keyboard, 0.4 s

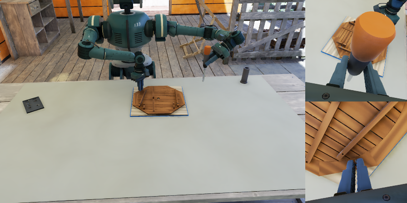R -87 751 1283, 0 100 0, -69 0 -73, 6. L 292 547 1219, -79 60 -16, -21 -1 98, 29. Base. Camera 793, -1 55 83, 100 1 0

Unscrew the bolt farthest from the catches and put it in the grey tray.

R> q20 x6 L> x29
